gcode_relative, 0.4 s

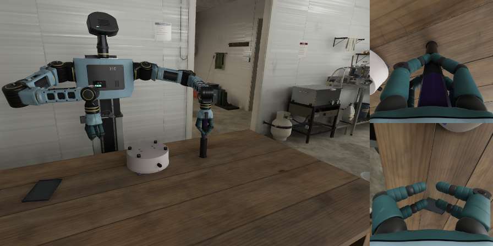R 411 -104 926, 0 0 -100, 98 20 0, 14, tips 19 -15 109, 19 15 109, -19 15 109, -19 -15 109. L 464 452 907, 1 -1 -100, 32 95 -1, 0, tips 21 6 128, 19 -7 129, -19 -4 128, -19 9 130. Base. Camera 1443 -146 1320, -86 42 -30, 43 90 2

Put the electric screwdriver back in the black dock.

T2 G91 G1 X0.2 Y0.1 Z-4.8
